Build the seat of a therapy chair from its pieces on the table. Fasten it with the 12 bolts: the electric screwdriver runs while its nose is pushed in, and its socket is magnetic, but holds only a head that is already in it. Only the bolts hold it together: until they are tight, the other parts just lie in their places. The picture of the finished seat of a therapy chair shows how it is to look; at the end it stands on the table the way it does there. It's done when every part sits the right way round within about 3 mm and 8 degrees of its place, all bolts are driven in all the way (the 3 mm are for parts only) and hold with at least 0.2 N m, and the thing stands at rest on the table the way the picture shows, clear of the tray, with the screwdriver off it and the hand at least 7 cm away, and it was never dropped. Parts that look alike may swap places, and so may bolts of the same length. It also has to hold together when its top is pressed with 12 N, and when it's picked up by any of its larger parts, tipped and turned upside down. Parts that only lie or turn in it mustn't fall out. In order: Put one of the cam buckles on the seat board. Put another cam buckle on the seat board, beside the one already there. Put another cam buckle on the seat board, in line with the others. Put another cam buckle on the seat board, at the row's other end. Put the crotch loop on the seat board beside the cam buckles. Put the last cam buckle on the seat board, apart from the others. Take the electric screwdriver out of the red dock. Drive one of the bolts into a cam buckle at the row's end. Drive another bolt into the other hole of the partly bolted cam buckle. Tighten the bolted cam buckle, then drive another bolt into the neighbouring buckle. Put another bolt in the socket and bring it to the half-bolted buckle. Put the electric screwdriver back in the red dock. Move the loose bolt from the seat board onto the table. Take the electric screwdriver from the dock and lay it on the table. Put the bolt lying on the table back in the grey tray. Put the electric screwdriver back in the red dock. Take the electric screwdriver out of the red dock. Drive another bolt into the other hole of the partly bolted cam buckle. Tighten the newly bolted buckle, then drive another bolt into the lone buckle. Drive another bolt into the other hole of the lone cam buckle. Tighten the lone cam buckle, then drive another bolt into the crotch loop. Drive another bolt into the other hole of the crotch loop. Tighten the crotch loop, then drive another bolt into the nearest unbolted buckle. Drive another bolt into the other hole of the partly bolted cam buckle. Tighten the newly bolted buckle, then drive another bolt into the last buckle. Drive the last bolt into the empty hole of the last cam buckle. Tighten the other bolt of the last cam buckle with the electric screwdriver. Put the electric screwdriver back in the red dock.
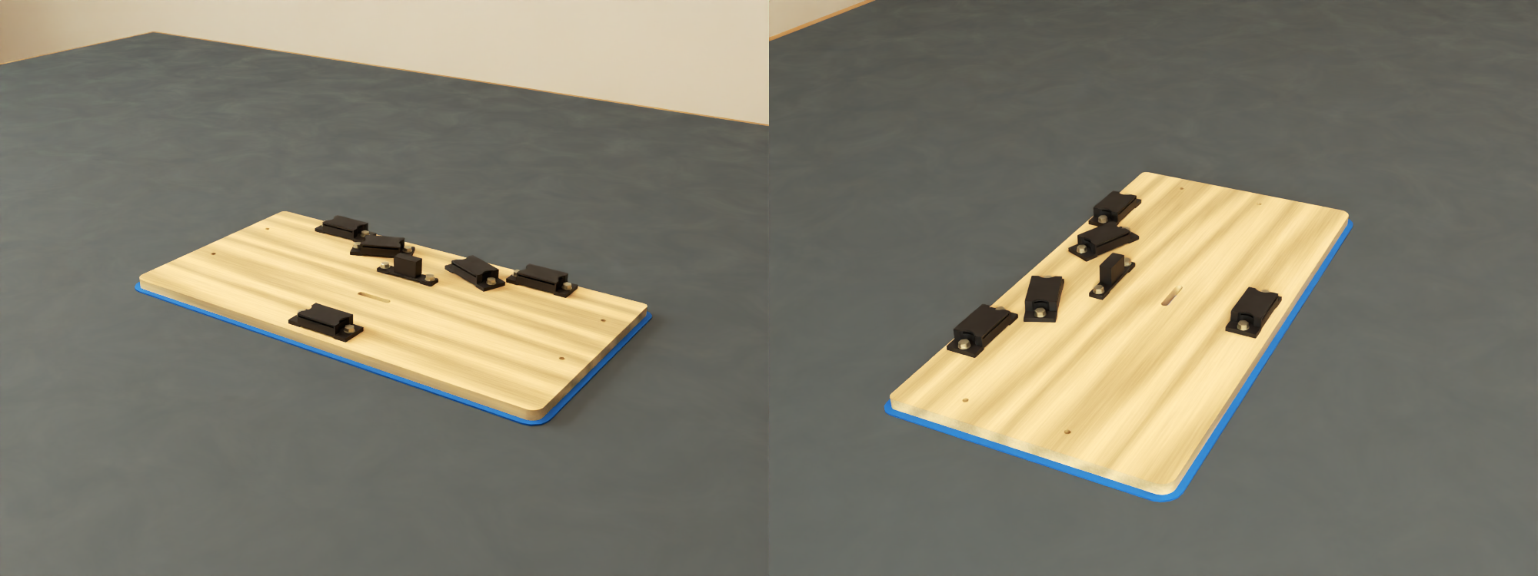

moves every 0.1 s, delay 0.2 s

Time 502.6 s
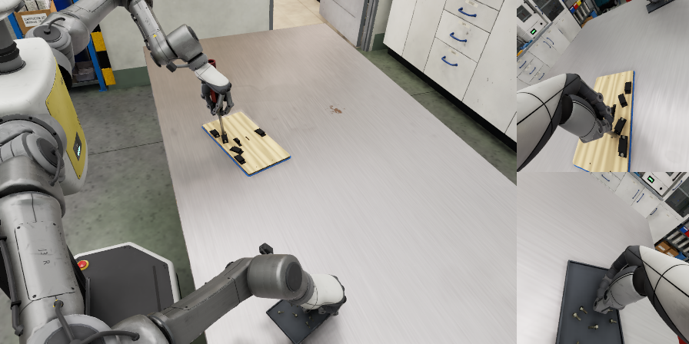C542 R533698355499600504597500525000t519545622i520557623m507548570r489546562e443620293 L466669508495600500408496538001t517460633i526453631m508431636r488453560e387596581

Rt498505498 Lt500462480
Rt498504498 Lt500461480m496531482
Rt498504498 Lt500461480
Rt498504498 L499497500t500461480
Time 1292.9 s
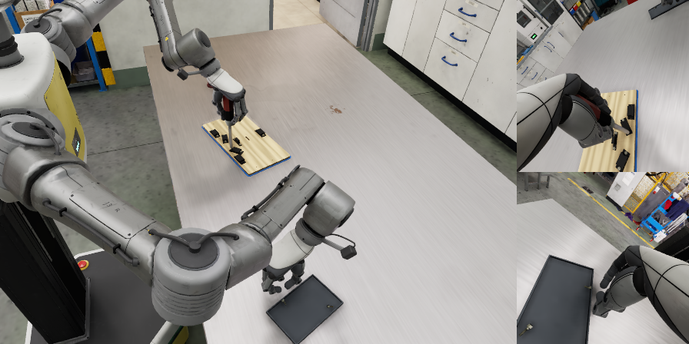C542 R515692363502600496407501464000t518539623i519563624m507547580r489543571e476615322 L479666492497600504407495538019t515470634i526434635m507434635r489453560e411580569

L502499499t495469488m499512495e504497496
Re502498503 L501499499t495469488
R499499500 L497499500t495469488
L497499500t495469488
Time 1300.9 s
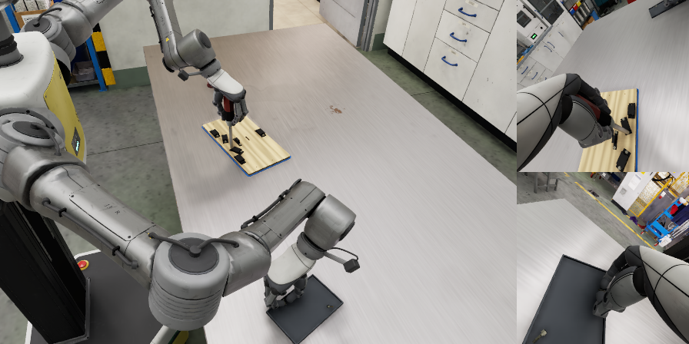C542 R516697358502600497409501459000t518539622i519562623m507547580r489543571e476616322 L479666493497600504407496538019t515470634i526434635m507434635r489453560e411580568

L500500501t491469487
Lt491469487m500511495
L498500500t491469487
Lt491469488
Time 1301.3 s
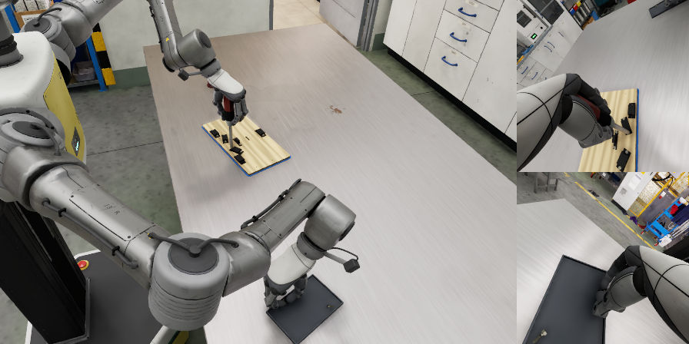C542 R516697358502600497409501459000t518539622i519562624m507547580r489543571e476616322 L479666493497600504407496538019t515470634i525434635m507434635r489453560e411580569

L499500500t491469488
L501500500t491469488
L500500500t491469488m499510496
Ri499501501 L498500501t491469488
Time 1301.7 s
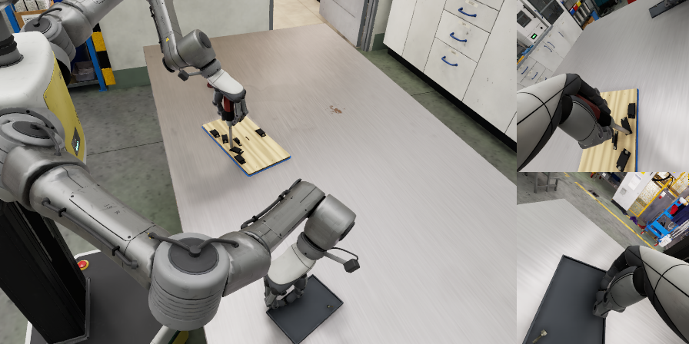C542 R516697358502600497409501459000t518539622i519562624m507547580r489543571e476616322 L479666493497600504407496538019t515470634i525434635m508434635r489453560e411580569

L498500501t491469488
Lt491469488m500511496
Lt491469488
Lt491469488
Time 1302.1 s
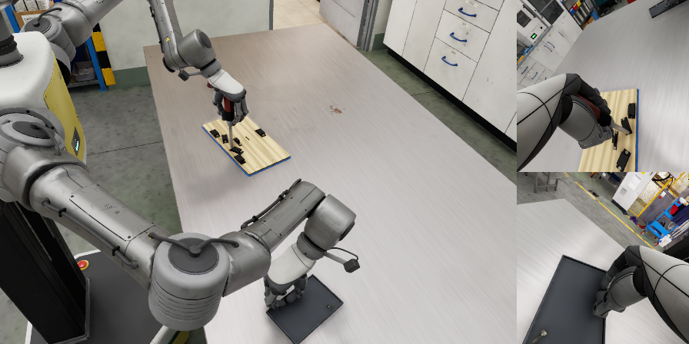C542 R516697358502600497409501459000t518539622i519562624m507547580r489543571e476616322 L479666493497600504407496538019t515470634i525434635m507434635r489453560e411580569

Lt491469488
Lt491469488
Lt491469488
Ri499502501 Lt491469488
L499501500t491469488m499511495
L499503500t491469488
L499504500t491469488i498514495
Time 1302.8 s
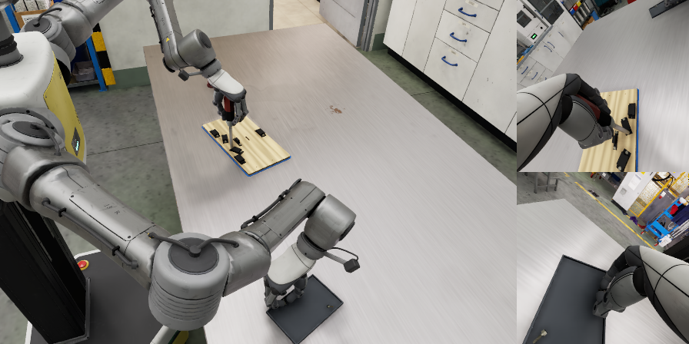C542 R516697358502600497409501459000t518539622i519562624m507547580r489543571e476616322 L479666493497600504407496538019t515470634i525434635m508434635r489453560e411580569

L499505501t491469488
L499505501t491469488
L499505500t491469488
Lt491469488
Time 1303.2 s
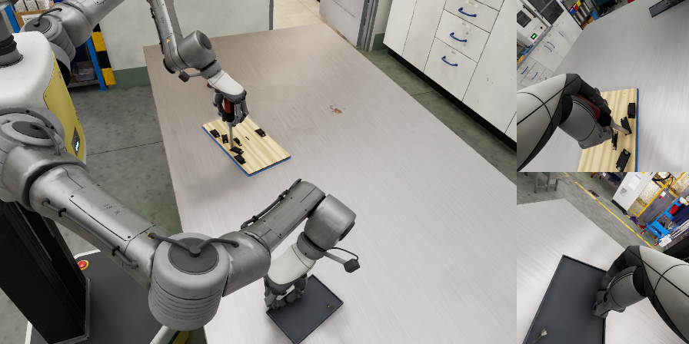C542 R516697358502600497409501459000t518539622i519562624m507547580r489543571e476616322 L479667493497600504407496538019t515470634i526434635m507434635r489453560e411581569

Lt491469488
L498503501t491469488
Lt491469488
Lt491469488
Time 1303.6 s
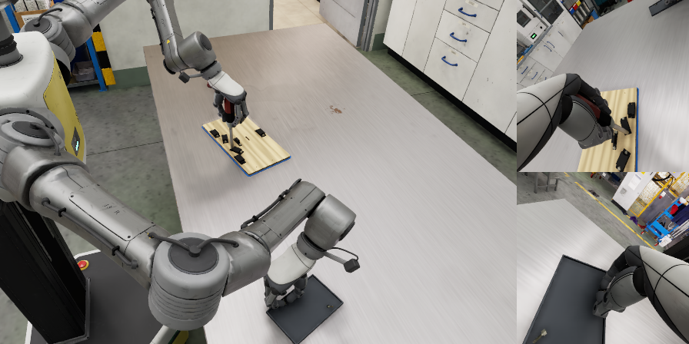C542 R516697358502600497409501459000t518539622i519562624m507547580r489543571e476616322 L479668493497600505407496538019t515470634i526435635m507434635r489453560e411581569

L499504501t491469488
L499505501t491469488
Lt491469488
Lt491469488
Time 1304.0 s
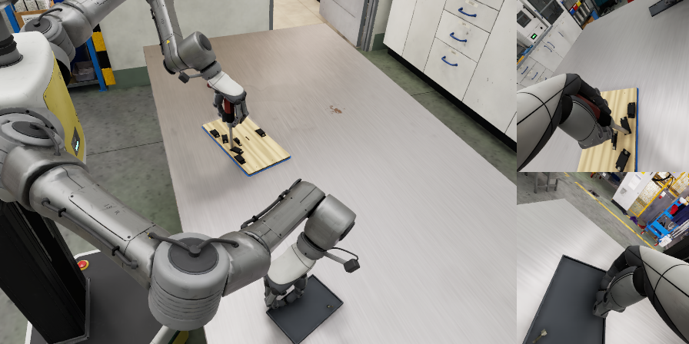C542 R516697358502600497409501459000t518539622i519562624m507547580r489543571e476616322 L479668493497600505407496538019t515470634i526435635m507434634r489453560e411582569

L499505501t491469488
Lt491469488
Lt491469488
Lt491469488
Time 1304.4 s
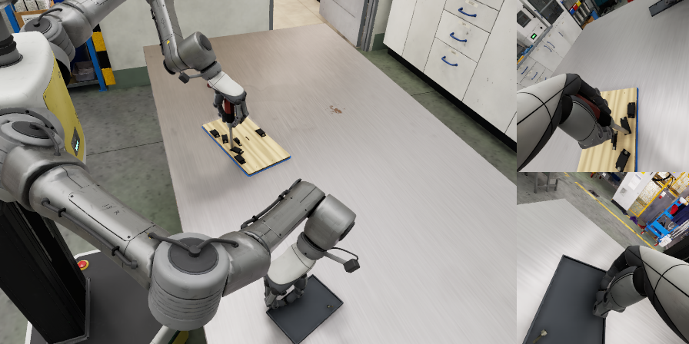C542 R516697358502600497409501459000t518539622i519562624m507547580r489543571e476616322 L479668493497600505407496538019t515470634i526435635m507434634r489453560e411582569

Lt491469488
Lt491469488
Ri499503502 Lt491469488
Lt491469488
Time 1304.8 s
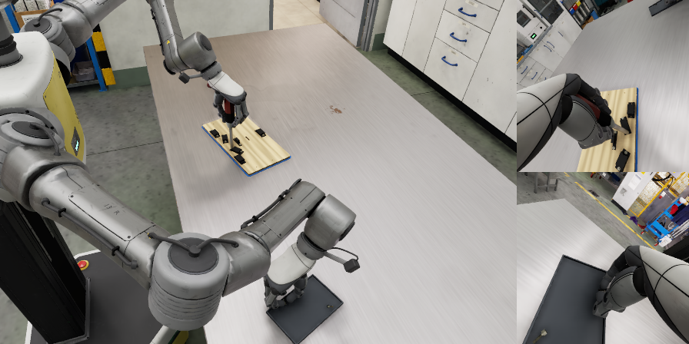C542 R516697358502600497409501459000t518539622i519562624m507547580r489543571e476616322 L479668493497600505407496538019t515470634i526435635m507434634r489453560e411582569

Lt491469488
Lt491469488
Lt491469488
Lt491469488
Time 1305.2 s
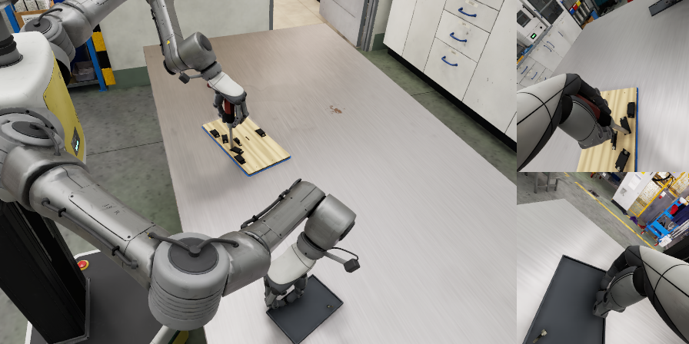C542 R516697358502600497409501459000t518539622i519562624m507547580r489543571e476616322 L479668493497600504407496538019t515470634i526435635m507434635r489453560e412582569

Lt491469488
Ri499503501 Lt491469488
Lt491469488
Lt491469488
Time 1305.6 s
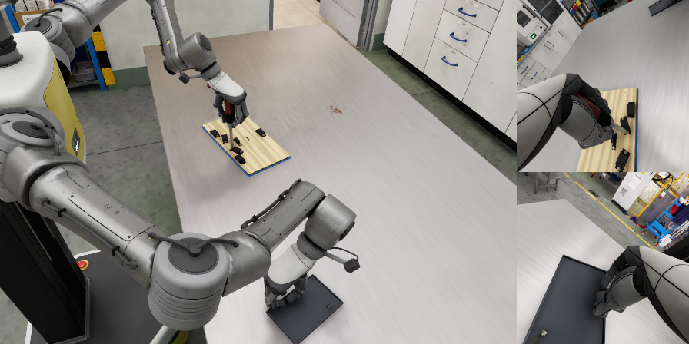C542 R516697358502600497409501459000t518539622i519562624m507547580r489543571e476616322 L479668493497600504407496538019t515470634i526435635m507434635r489453560e411582569

Lt491469488
Lt491469488
Lt491469488
L498501500t491469488
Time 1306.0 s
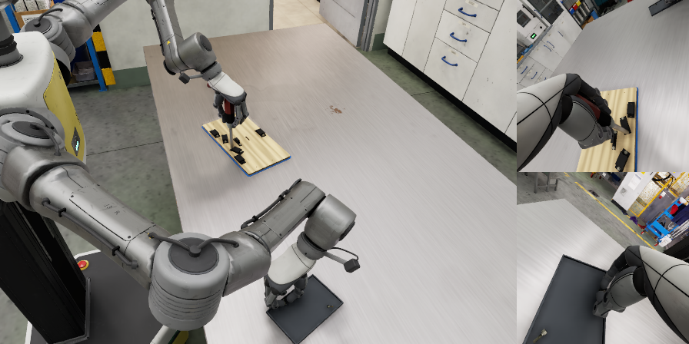C542 R516697358502600497409501459000t518539622i519563624m507547580r489543571e476616322 L479668493497600504407496538019t515470634i526435635m507434635r489453560e411582569

L498499500t491469488
L498498500t491469488
L499498500t491469488
Lt491469488
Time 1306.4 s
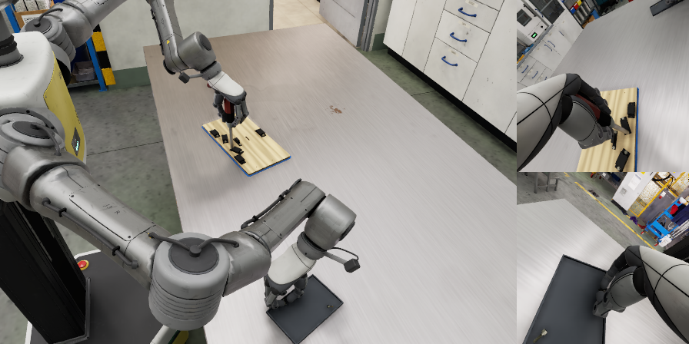C542 R516697358502600497409501459000t518539622i519563624m507547580r489543571e476616322 L479668493497600504407496537019t515470634i526434635m507434635r489453560e411581569

Ri499502502 Lt491469488
Lt491469488
Lt491469488
Lt491469488
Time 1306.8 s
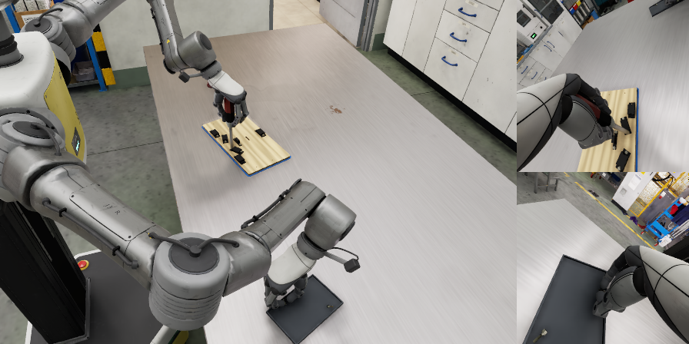C542 R516697358502600497409501459000t518539622i519562624m507547580r489543571e476616322 L479668493497600504407496538019t515470634i526434635m507434635r489453560e411581569

Lt491469488
Ri499502501 Lt491469488
Lt491469488
Lt491469488
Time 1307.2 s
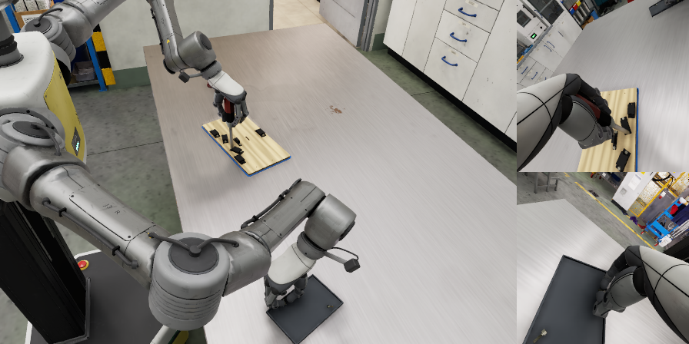C542 R516697358502600497409501459000t518539622i519562624m507547580r489543571e476616322 L479668493497600505407496538019t515470634i526434635m507434635r489453560e411581569

Lt491469488
Lt491469488
Lt491469488
Lt491469488
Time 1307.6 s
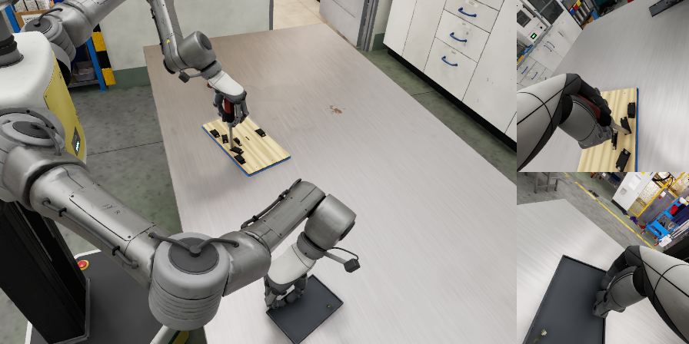C542 R516697358502600497409501459000t518539622i519562624m507547580r489543571e476616322 L479668493497600505407496538019t515470634i526434635m507434635r489453560e411581569

Lt491469488
Lt491469488
Lt491469488
Lt491469488
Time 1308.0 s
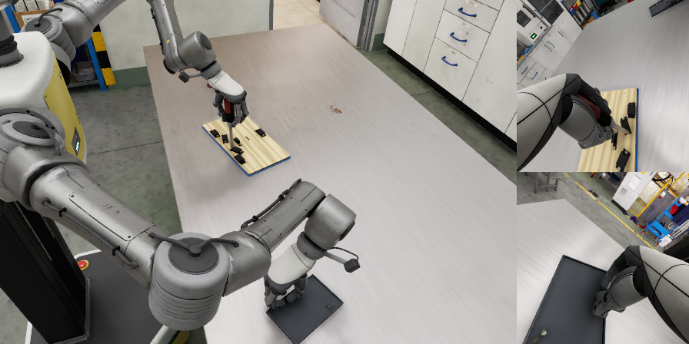C542 R516697358502600497409501459000t518539622i519562624m507547580r489543571e476616322 L479668493497600505407496538019t515470634i526434635m507434635r489453560e411581569

Lt491469488
Lt491469488
Lt491469488
Lt491469488
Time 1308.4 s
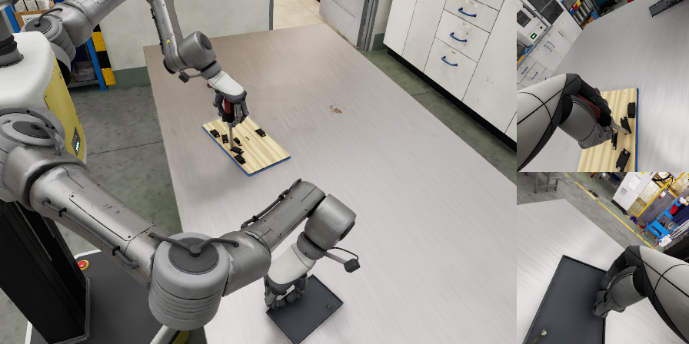C542 R516697358502600497409501459000t518539622i519562624m507547580r489543571e476616322 L479668493497600505407496538019t515470634i526434635m507434635r489453560e411581569

Ri499503501 L499492500t491469488
L499479500t491469488
L500477501t491469488e495480496
L502486504t491469488
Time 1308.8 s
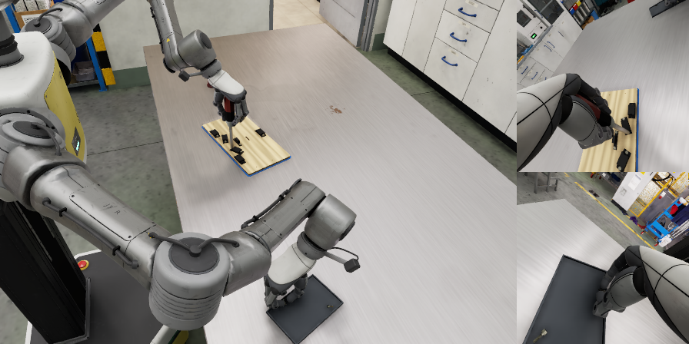C542 R516697358502600497409500459000t518539622i519563624m507547580r489543571e476616321 L479664493497600504407496538019t515470634i526434635m507434635r489453560e410578569

Ri499502501 Lt491469488
Lt491469488
L499499501t491469488
Lt491469488
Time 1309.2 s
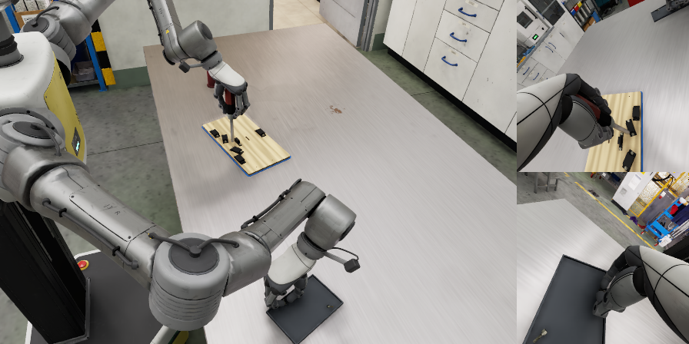C542 R516697358502600497409501459000t518539622i519563624m507547580r489543571e476616321 L480661494497600504407496538019t515470634i526434635m507434635r489453560e409575568

Lt491469488
Lt491469488
Lt491469488
Lt491469488
Lt491469488i497514494
Lt491469488
Lt491469488
Lt491469488
Lt491469488i497514495
Lt491469488
Lt491469488
Lt491469488
Lt491469488
Lt491469488
Lt491469488
Lt491469488
Ri499501502 Lt491469488
Lt491469488
Lt491469488
Lt491469488
Lt491469488
Ri499502501 Lt491469488
Lt491469488
Lt491469488
Lt491469488
Lt491469488
Lt491469488
Ri499502501 Lt491469488
Rt500503500i500497500 L501499498t491469488
R499502501t501505500i501495500 L505500494t491469488
Rt501505500i501495500 L510502490t491469488
R499502500t501505500i501496500 L514504487t491469488
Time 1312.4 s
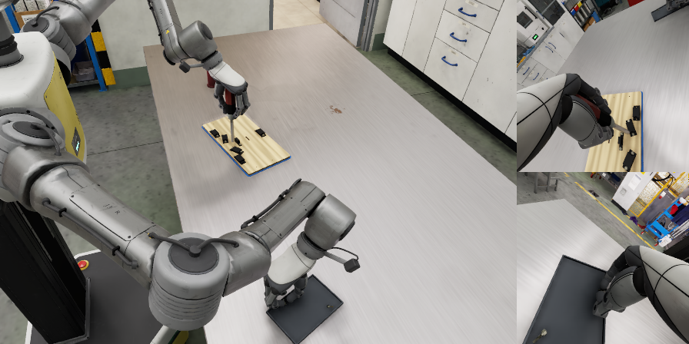C542 R516697358502600497409501459000t518540623i519561624m507547580r489543571e476616322 L480661493497600504407496538019t515470634i526434634m507434635r489453560e411575567

Rt500502499i500499499 L514505487t491469488
Rt500504498i500497498m500500497r500500497 L509507492t491469488
Rt500504498 L502507497t491469488
Rt500504499i500497499m500500496r500500497 L499505500t491470489
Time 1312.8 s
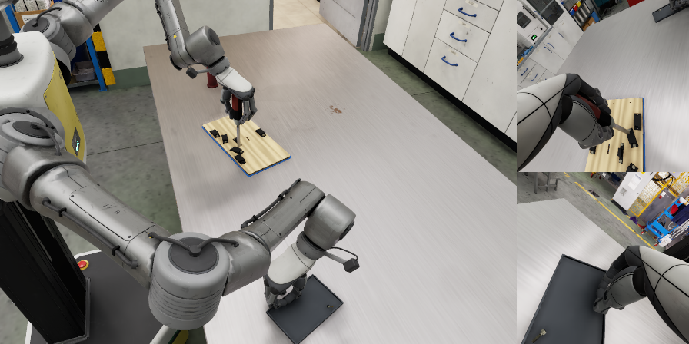C542 R516698358502600497409501459000t519544622i520557623m507547580r489543571e476616322 L486663488497600504408495538019t515470634i526434634m507434635r489453560e418578563

Rt500504499m500500497r500500497 L499503500t491470489
Rt500504499m500500497r500500497 L499503500t491469489
Rt500504499m500500497r500500497 L499503500t491469488
Rt500504499m500500497r500501497 L499503501t491469488
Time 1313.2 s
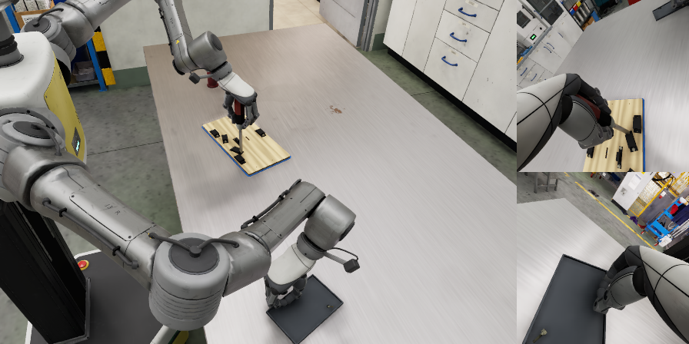C542 R516698358502600497409501459000t519545622i520557622m507547575r489543567e476616322 L487666488497600504407496538019t515470634i526434634m507434635r489453560e419580564

Rt500504499m500500497 L499505501t491469488
Rt500504499m500500497r500501498 L499506501t491469488
Rt500504499m500501498r500501498 L498506501t491469488
L498506501t491469488
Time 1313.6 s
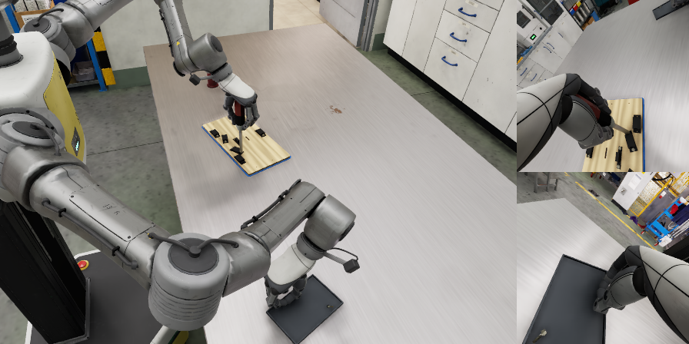C542 R516698358502600497409501459000t519545622i520557622m507547572r489544564e476616322 L487667488497600504407496538019t515470634i526435634m507434635r489453560e419581564

Lt491469488
L499505501t491469488
Lt491469488
L498504501t491469488
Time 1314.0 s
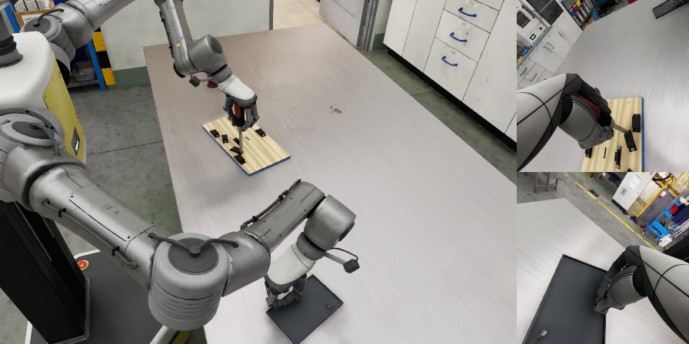C542 R516698358502600497409501459000t519545622i520557622m507548570r489545562e476616322 L487668488497600504407496538019t515470634i526435634m507434635r489453560e419582564

Rt500504498 Lt491469488
Rt500504498 L499504501t491469488
Rt500504499 Lt491469488
Rt500504499 Lt491469488
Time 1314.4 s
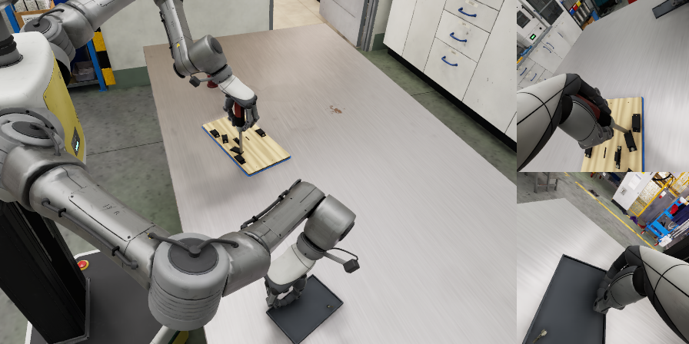C542 R516698358502600497409501459000t519545622i520557622m507548570r489545562e476616322 L487668488497600504407496538019t515470634i526435634m507434635r489453560e419582564

Rt500504499 Lt491469488
Rt500504499 Lt491469488
Rt500504499 Lt491469488
Rt500504499 Lt491469488
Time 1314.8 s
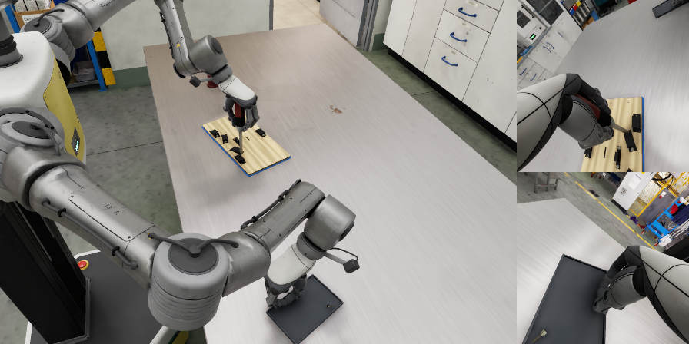C542 R516698358502600497409501459000t519545622i520557622m507548570r489545562e476616322 L487668488497600504407496538019t515470634i526435634m507434635r489453560e419582564

Rt500504499 Lt491469488
Rt500504499 Lt491469488
Rt500504499 Lt491469488
Rt500504499 Lt491469488
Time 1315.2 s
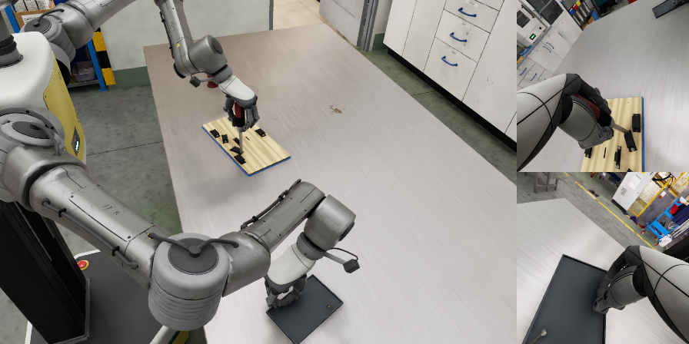C542 R516698358502600497409501459000t519545622i520557622m507548570r489545562e476616322 L487668488497600504407496538019t515470634i526435634m507434635r489453560e419582564

Rt500504498 Lt491469489
Rt500504498 L498503500500501500500t491469488
Rt500504499 Lt491469488
Rt500504499 Lt491469488
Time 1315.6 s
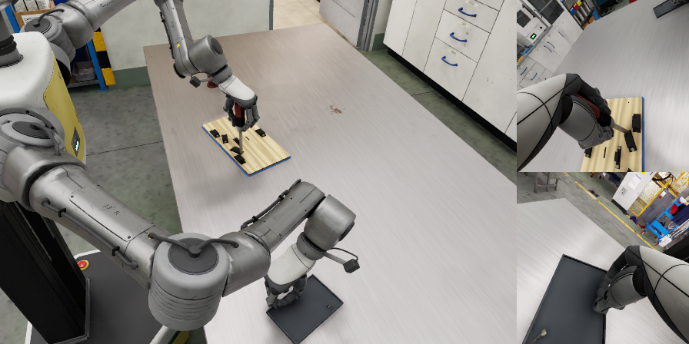C542 R516698358502600497409501459000t519545622i520557622m507548570r489545562e476616322 L487668488497600504407496537019t515470634i526435634m507434635r489453560e419582564

Rt500504499 Lt491469488
Rt500504499 Lt491469488
Rt499504499 Lt491469488
Rt499504499 Lt491469488
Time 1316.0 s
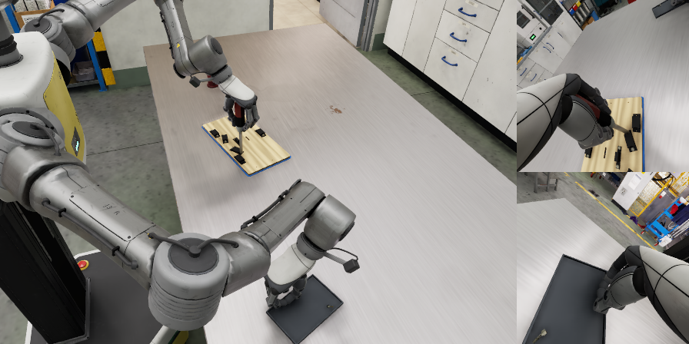C542 R516698358502600497409501459000t519545622i520557622m507548570r489545562e476616322 L487668488497600505408496538019t515470634i526435634m507434635r489453560e419582564

Rt499504499 L498502501t491469488
Rt499504499 L498500501t491469488
Rt499504499 L499498501t491469488
Rt499504498 L499499500t491469488e502497498
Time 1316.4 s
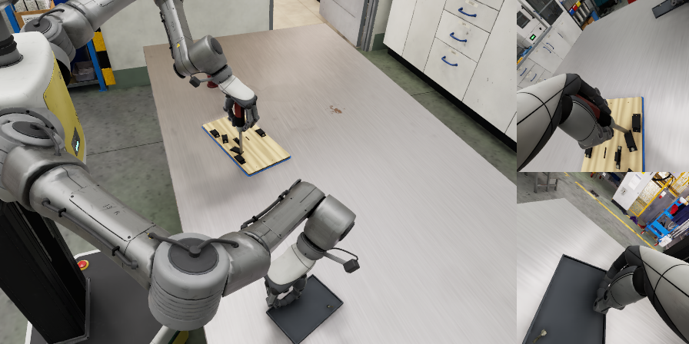C542 R516698358502600497409501459000t519545622i520557622m507548570r489545562e476616322 L487668488497600505408496538019t515470634i526435634m507434635r489453560e419582564

Rt499504498 L499500500t491469488
Rt499504498 Lt491469488
Rt499504499 Lt491469488
Rt499504499i500498500 Lt491469488
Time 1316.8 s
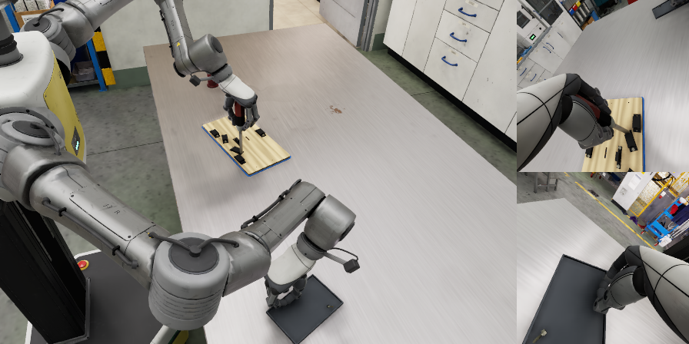C542 R516698358502600497409501459000t519544622i520557622m507548570r489545562e476616322 L487668488497600504408496538020t515470634i526435634m507434635r489453560e419581564

Rt499504499 Lt491469488m500512495
Rt499504499 Lt491469488
Rt499504498 Lt491469488
Rt499504498 Lt491469488m499511495
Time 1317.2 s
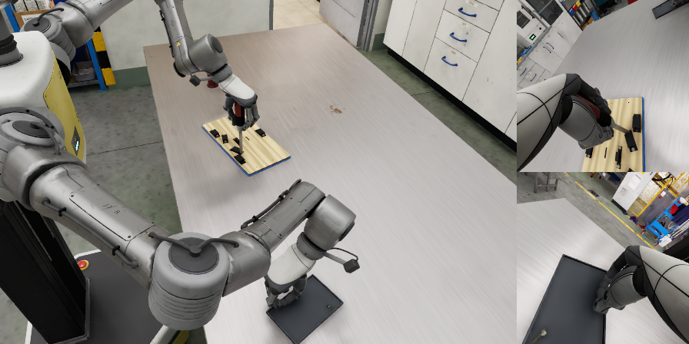C542 R516698358502600497409501459000t519545622i520557623m507548570r489545562e476616322 L487668488497600504408496538020t515470634i526435634m508434635r489453560e419581564

Rt499504498 Lt491469488
Rt499505498 Lt491469488
Rt499505498 Lt491469488
Rt499505498 Lt491469488
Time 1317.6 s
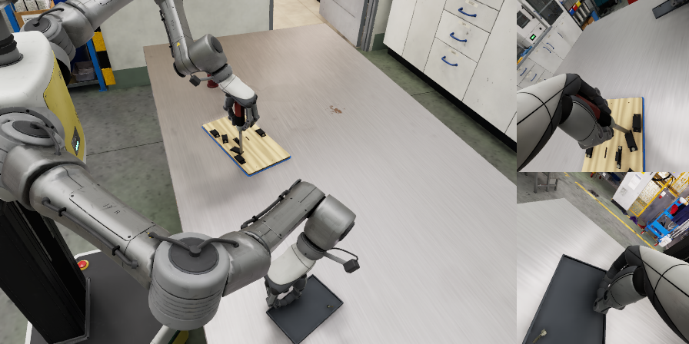C542 R516698358502600497409501459000t519544622i520557623m507548570r489545562e476616322 L487668488497600505408496538020t515470634i526435634m508434635r489453560e419581564

Rt499505498 Lt491469488
Rt499505498 Lt491469488m499512495
Rt499505498 Lt491469488
Rt499505498 Lt491469488
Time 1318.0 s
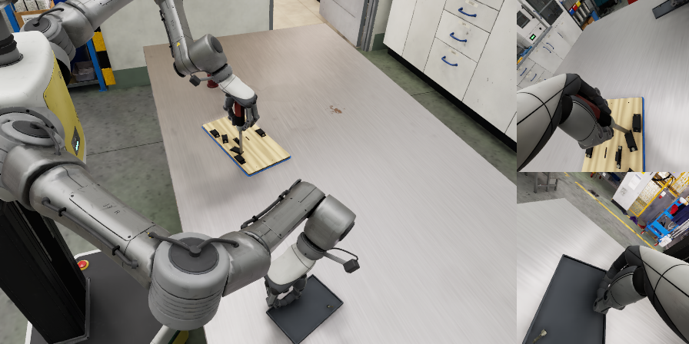C542 R516698358502600497409501459000t519544622i520557623m507548570r489545562e476616322 L487668488497600504408496538020t515470634i526435634m507434635r489453560e419581564

Rt499505498 Lt491469489
Rt499505498 Lt491469489
Rt499505498 Lt491469488
Rt499505498 Lt491469488
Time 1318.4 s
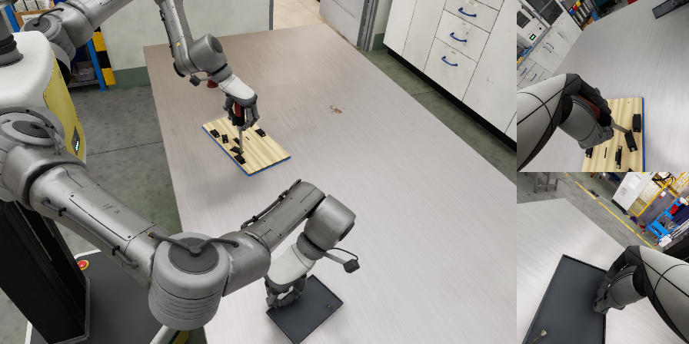C542 R516698358502600497409501459000t519544622i520557623m507548570r489545562e476616322 L487668488497600504408496538020t515470634i526435634m507434635r489453560e419581564

Rt499505498 L499497500t491469488
Rt499505498 L498486500t491469488
Rt499505498 L499476499t491469489
Rt499504499 L501481499t491469489
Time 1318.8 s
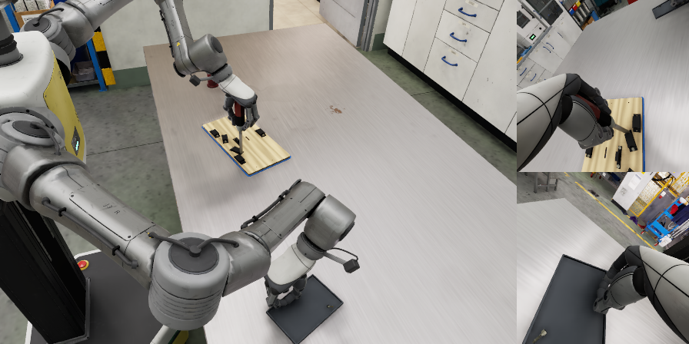C542 R516698358502600497409501459000t519544622i520557622m507548570r489545562e476616321 L487667488497600504408495538020t515470634i526435634m507434635r489453560e418579564

Rt499505498 L504492499t491469489
Rt499505498 Lt491469489
Rt499505498 Lt491469488
Rt499504498 Lt491469488
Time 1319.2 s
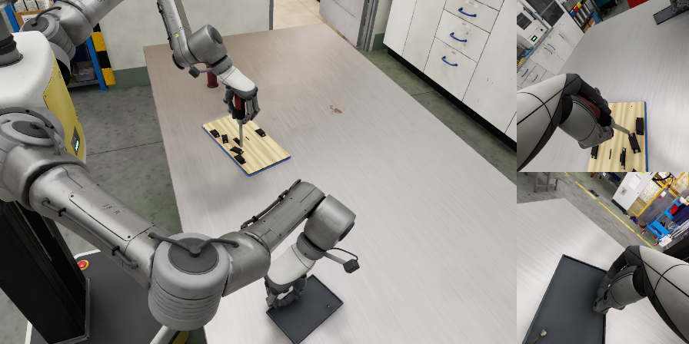C542 R516698358502600497409501459000t519544622i520557623m507548570r489545562e476616322 L488661488497600504408496538020t515470634i526435634m507434635r489453560e418575563

Rt499504498 Lt491469488
Rt499505498 Lt491469488
Rt499505499 Lt491469488
Rt499505499 Lt491469489
Rt499505498 Lt491469489
Rt499504498 Lt491469488
Rt499504498 Lt491469488
Rt499504498 Lt491469488
Rt499504498 Lt491469488
Rt499504498 Lt491469488
Rt499505498 Lt491469488
Rt499505499 Lt491469488
Rt499505499 Lt491469488
Rt499505498 Lt491469488
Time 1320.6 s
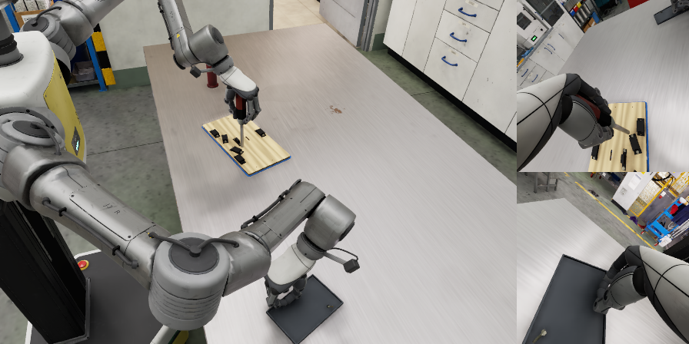C542 R516698358502600497409501459000t519545622i520557623m507548570r489545562e476616322 L488661488497600504408496538020t515470634i526435634m507434635r489453560e418576563

Rt499504498 Lt491469488
Rt499504498 Lt491469488
Rt499504498 Lt491469488
Rt499504498 Lt491469488
Rt499504498 Lt491469488
Rt499505498 Lt491469488
Rt499505499 Lt491469488
Rt499505499 Lt491469488
Rt498505498 Lt491469488
Rt498504498 Lt491469488
Rt498504498 Lt491469488
Rt498504498 Lt491469488
Rt498504498 Lt491469488
Rt498505498 Lt492469488
Rt498505498 Lt492469488
Rt498505498 Lt492469488
Rt498505498 Lt492469488
Rt498505498 Lt492469488
Rt498505498 Lt492469488
Rt498505498 Lt492469488
Rt498505498 Lt492469488
Rt498505498 Lt492469488
Rt498505498 Lt492469488
Rt498505498 Lt492469488
Rt498505498 Lt492469488
Rt498505498 Lt492469488
Rt498505498 Lt492469488
Rt498505498 Lt492469488
Rt498505498 Lt492469488
Rt498505498 Lt492469488
Rt498505498 Lt492469488
Rt498505498 Lt492469488
Rt498505498 Lt492469488
Rt498505498 Lt492469488
Rt498505498 Lt492469488
Rt498505498 Lt492469488
Rt498505498 Lt492469488
Rt498505498 Lt492469488
R499498500t498505498 Lt492469488
R499494500t498504498 Lt492469488
R500488504502502500500t498504499 Lt492469488
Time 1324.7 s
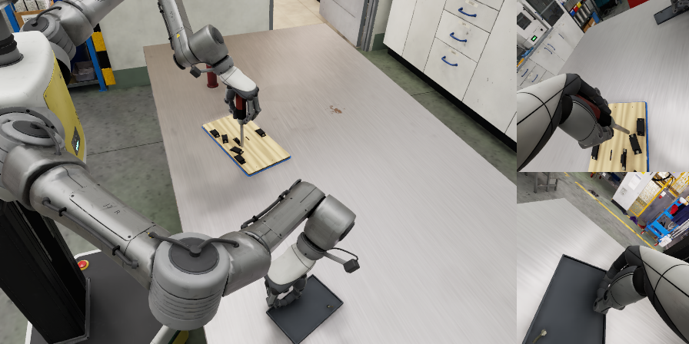C542 R516698358502600497409501459000t519544622i520557623m507548570r489545562e476616321 L488661488497600504408496538020t515470634i526435634m507434635r489453560e418576563

R502481510504504501500t498504499i501497499 Lt492469488
R505477520507508502500t498504499 Lt492469488
R507476531511512504500t498505498 L499499501t492469488
R508479537514515504500t498505498i500496498 Lt492469488
